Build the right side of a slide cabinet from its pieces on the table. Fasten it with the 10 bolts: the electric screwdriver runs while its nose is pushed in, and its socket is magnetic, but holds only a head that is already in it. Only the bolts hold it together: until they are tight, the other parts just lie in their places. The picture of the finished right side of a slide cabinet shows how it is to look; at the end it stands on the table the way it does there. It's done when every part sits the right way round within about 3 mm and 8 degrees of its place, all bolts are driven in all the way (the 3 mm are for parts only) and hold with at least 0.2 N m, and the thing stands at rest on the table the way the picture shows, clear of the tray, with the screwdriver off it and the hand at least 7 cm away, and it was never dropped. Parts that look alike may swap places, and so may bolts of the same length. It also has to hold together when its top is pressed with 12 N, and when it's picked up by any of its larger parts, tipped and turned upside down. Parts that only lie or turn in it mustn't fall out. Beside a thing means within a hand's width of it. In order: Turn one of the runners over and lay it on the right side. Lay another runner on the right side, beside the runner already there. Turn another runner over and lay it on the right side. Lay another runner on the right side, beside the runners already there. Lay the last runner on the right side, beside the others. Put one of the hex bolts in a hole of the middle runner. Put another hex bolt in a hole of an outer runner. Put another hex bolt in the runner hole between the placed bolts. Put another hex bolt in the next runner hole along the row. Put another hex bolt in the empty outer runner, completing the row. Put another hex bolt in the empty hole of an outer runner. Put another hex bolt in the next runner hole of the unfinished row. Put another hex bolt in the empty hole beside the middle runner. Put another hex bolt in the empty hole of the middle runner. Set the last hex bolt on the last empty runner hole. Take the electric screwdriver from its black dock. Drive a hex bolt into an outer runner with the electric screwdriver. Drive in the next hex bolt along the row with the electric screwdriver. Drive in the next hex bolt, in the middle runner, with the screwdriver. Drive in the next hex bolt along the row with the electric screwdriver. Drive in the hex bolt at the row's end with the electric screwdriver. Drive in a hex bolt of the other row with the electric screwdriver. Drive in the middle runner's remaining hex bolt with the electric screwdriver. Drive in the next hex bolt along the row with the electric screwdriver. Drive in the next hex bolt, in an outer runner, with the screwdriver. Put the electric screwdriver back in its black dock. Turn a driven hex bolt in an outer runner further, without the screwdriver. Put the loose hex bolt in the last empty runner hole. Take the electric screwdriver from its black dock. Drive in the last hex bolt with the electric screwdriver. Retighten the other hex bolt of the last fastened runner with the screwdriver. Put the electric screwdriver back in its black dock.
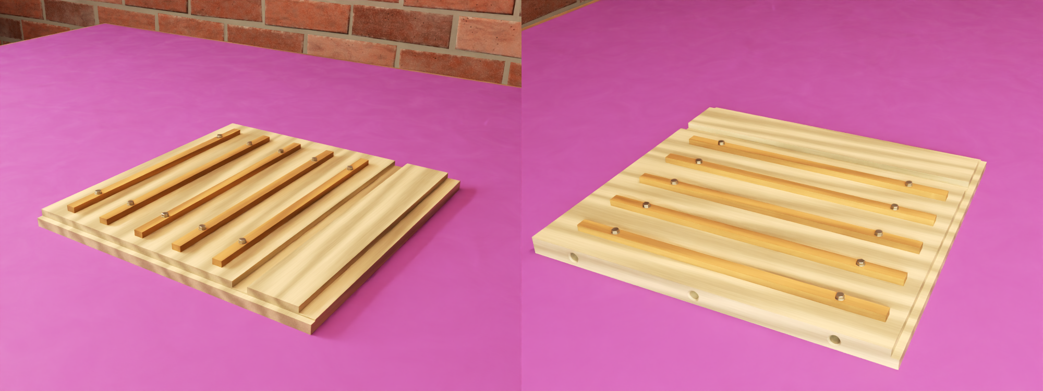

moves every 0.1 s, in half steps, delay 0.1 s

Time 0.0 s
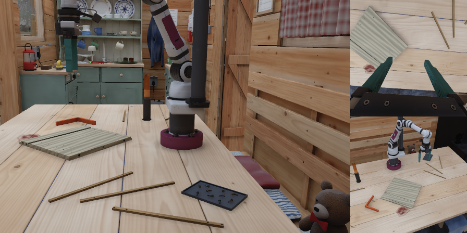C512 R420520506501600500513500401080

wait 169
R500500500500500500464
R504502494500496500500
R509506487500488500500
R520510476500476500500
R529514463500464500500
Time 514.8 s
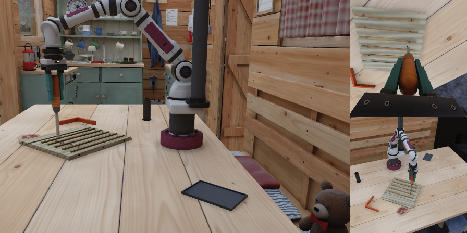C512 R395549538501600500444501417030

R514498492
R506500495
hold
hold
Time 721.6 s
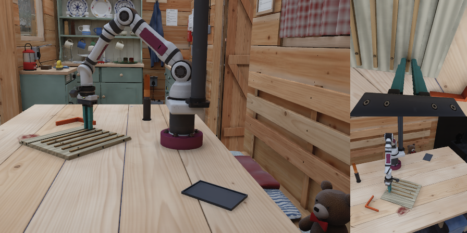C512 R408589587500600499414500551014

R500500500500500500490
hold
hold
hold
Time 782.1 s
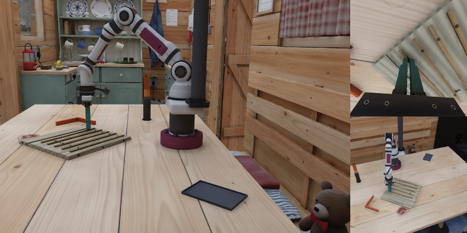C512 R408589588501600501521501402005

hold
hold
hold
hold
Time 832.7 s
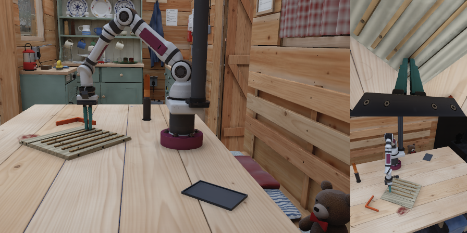C512 R408589587501600499400501492005

hold
hold
hold
R498512501
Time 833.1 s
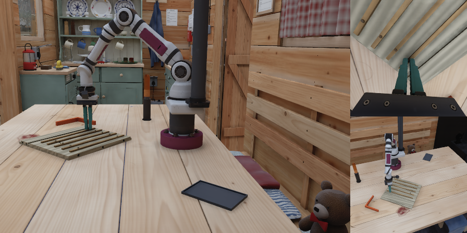C512 R408589587501600499400501492005

R498508501
R498504501
R498498501
R498496501
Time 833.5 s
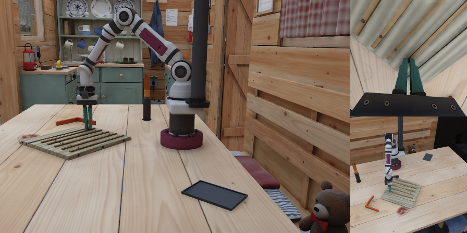C512 R408589587501600499400501492005

hold
R500496500500500500514
R500496500500500500506
hold
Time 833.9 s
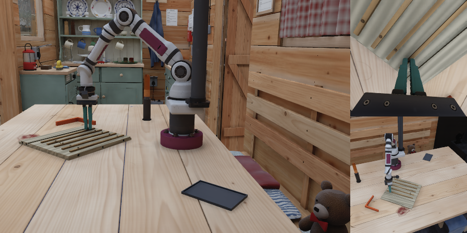C512 R408589587500600499400500492013

hold
hold
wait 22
R500500500500508500503
R500500500500534500500
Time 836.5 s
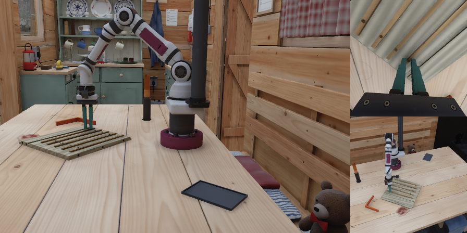C512 R408589587500600499400500492011

R498500501500548500500
R498500501500534500496
hold
hold
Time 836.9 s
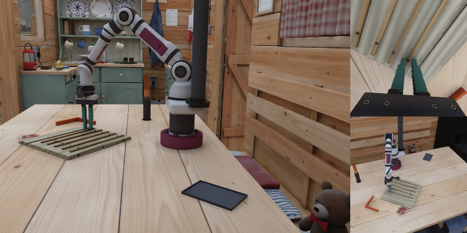C512 R408589587500600499401501516010

hold
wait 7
R500500500500500500490
hold
hold
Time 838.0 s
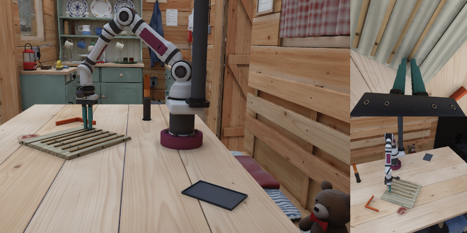C512 R408589587500600499401500517008

hold
hold
hold
hold
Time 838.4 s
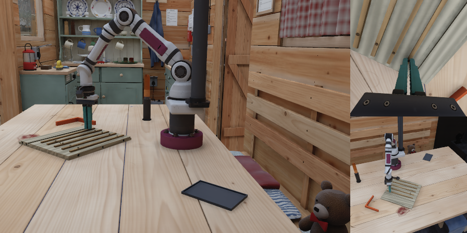C512 R408589587501600499401501517005

hold
hold
hold
hold
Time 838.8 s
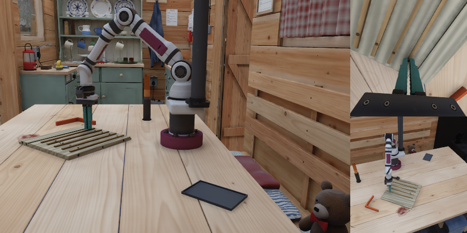C512 R408589587501600499401501517005

R499504498501498502500
R499506498501496502500
R499510498500494500500
R499512498500494500500
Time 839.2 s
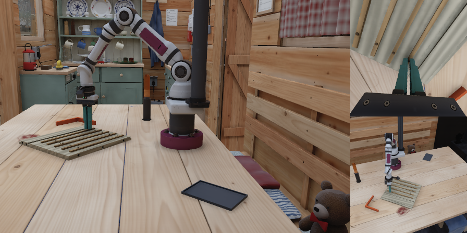C512 R408589587500600500401500515005

R497512499500494500500
R498514501
R498516501498496501500
R500516500499496503500
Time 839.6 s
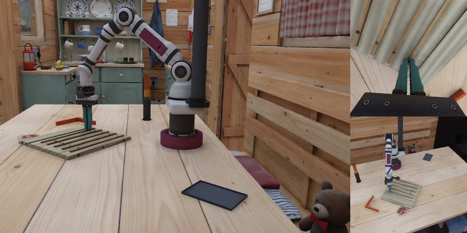C512 R408589587501600500401501512005

R500516500500496500500
R500516500500496500500
R500516500500496500500
R500516500500496500500
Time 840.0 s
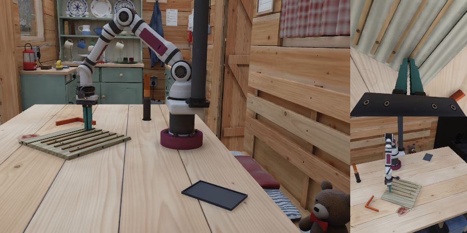C512 R408589587500600499400501510005

R500516500500496500500
R500516500500496500500
R500514500500496500500
R500514500500496500500
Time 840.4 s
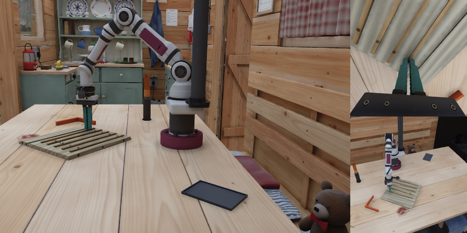C512 R408589587500600499400500508005

R498514501500496500500
R498514501500496500500
hold
R498514501501496502500
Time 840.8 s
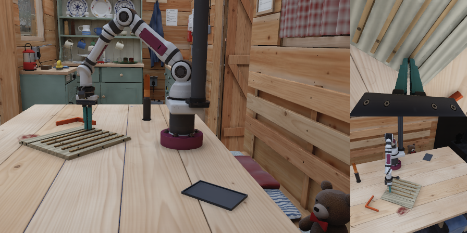C512 R408589587501600499400501506005

R498514501501496502500
R498514501500496500500
R498514501500496500500
R498514501501496502500
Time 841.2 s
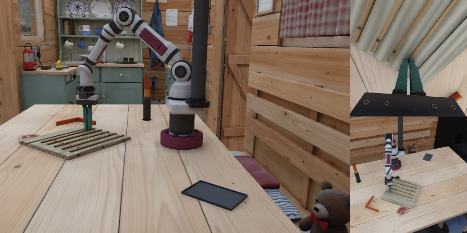C512 R408589587501600499400501504005

R500514500501496502500
R500516500500494500500
hold
R500516500500496500500
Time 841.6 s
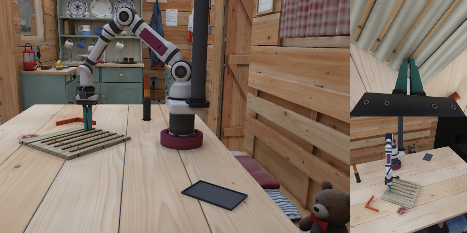C512 R408589587500600499400500502005

hold
R500514500500496500500
R500516500500496500500
R500516500500496500500
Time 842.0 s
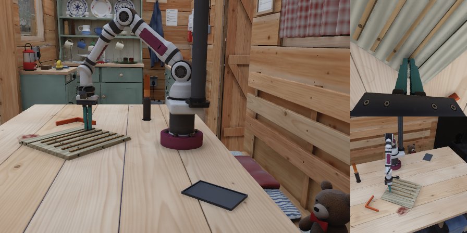C512 R408589587501600499400501500005

R500516500500496500500
R500516500500496500500
R500516500500496500500
R500516500500496500500
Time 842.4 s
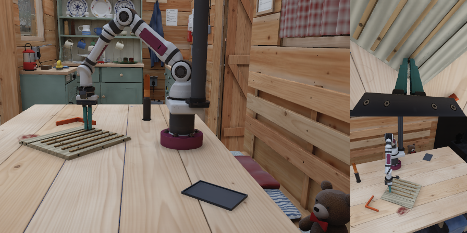C512 R408589587501600499400501498005

R500516500500496500500
R500516500500496500500
R500516500500494500500
hold
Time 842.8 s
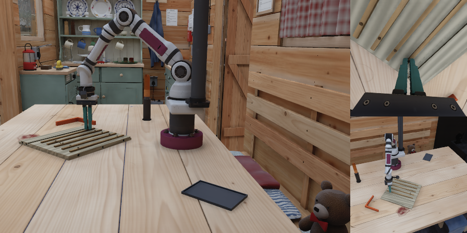C512 R408589587501600499400501497005

hold
R500516500500496500500
hold
R500516500500496500500
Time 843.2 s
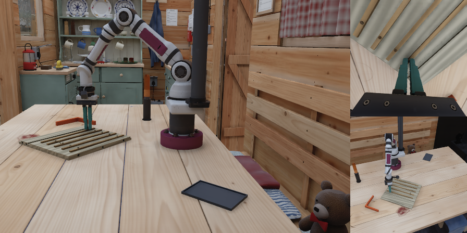C512 R408589587501600499400501494005

R500516500500496500500
hold
R500516500498496501500
R500516500498494501500
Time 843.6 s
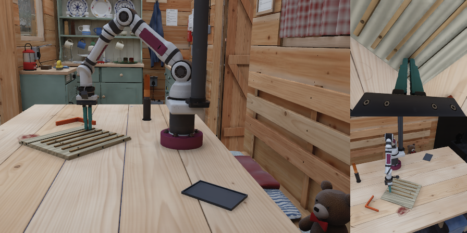C512 R408589587501600499400501493005

hold
R500516500500496500500
hold
R500514500500496500500
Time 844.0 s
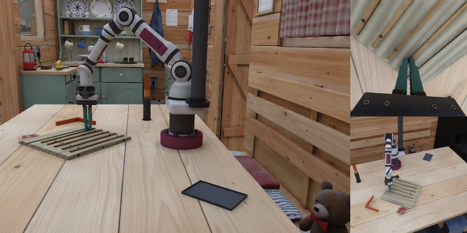C512 R408589587501600499400500490005

R500514500500496500500
R500516500500496500500
R500516500500496500500
R500516500500496500500
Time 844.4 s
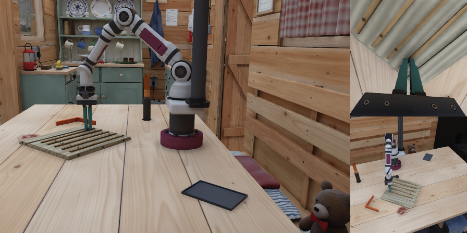C512 R408589587501600499401500489005

R500516500500496500500
R498516501500496500500
R498514501500496500500
R498516501501496502500
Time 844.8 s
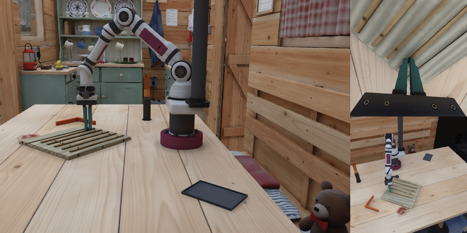C512 R408589587501600499401501487005

R500516500501496502500
R500516500500496500500
R500516500500496500500
R500516500500496500500
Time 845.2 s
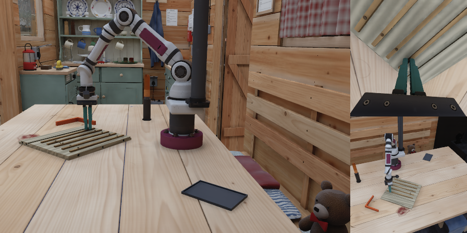C512 R408589587500600499401500485005

R500516500500496500500
R500516500500496500500
R500516500500496500500
R498516501500496500500
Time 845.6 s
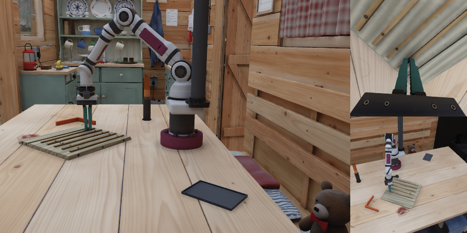C512 R408589587501600499402500483005

R499516503500496500500
R499516503501496502500
R498516501501496502500
R498516501500496500500
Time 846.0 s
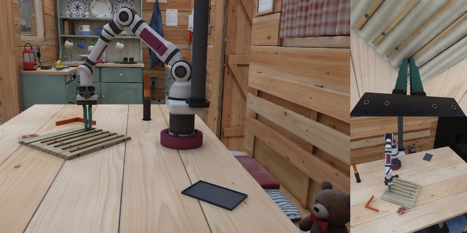C512 R408589587500600499402500481005

R498516501500494500500
hold
hold
R498516501500496500500
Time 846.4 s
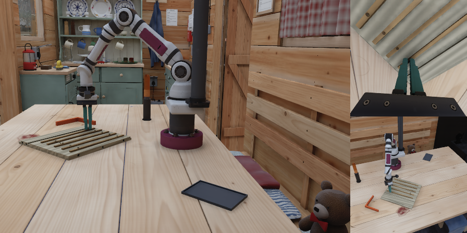C512 R408589587501600499402500479005

hold
R500516500501496502500
R500516500501496502500
R500516500500496500500
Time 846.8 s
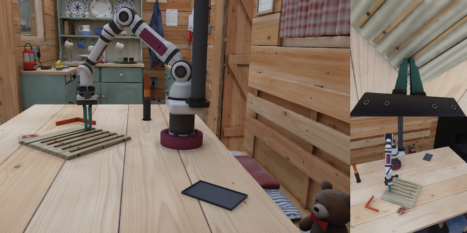C512 R408589587501600499403500477005

hold
hold
hold
hold
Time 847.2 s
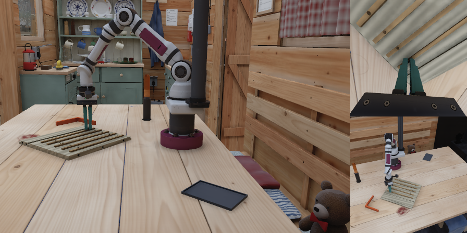C512 R408589587501600499403500476005

hold
R500512500
R500508500
R500504500
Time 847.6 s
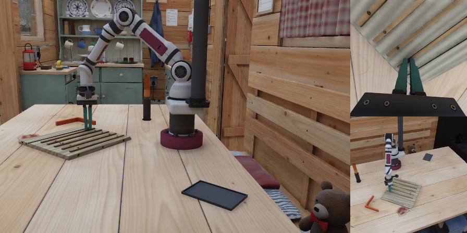C512 R408589587501600499403500476005

R500498500
hold
R500496500500500500515
R500496500500500500506
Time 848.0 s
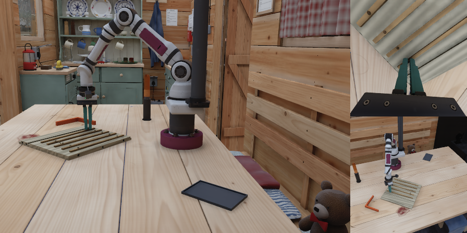C512 R408589587501600499403500476005

R500498500
hold
hold
hold
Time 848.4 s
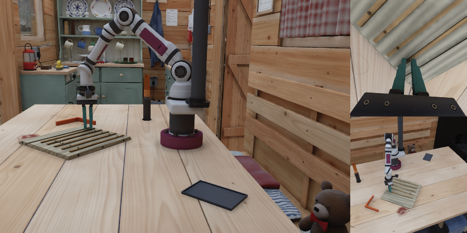C512 R408589587500600499403500476011

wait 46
R500500500500510500503
R500500500500540500500
R500498500500554500497
R500500500500536500500
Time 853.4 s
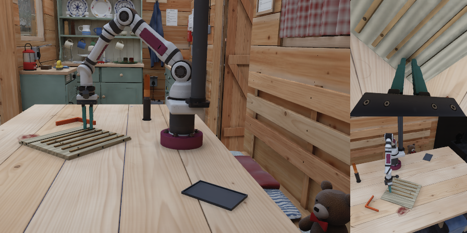C512 R408589587500600499400500493014

hold
R500500500500502500500
hold
hold
hold
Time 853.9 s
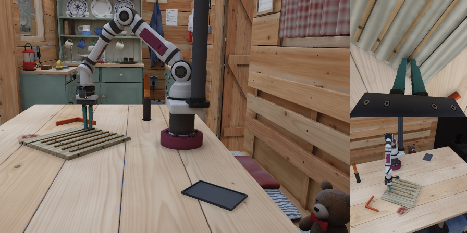C512 R408589587500600499400500503010

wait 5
R500500500500500500490
hold
hold
hold
hold
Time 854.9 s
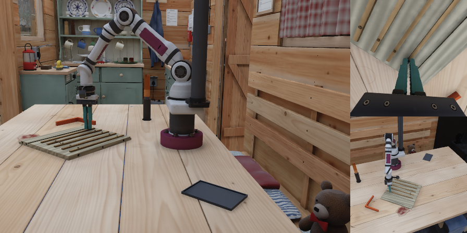C512 R408589587500600499400500503005

hold
hold
hold
hold
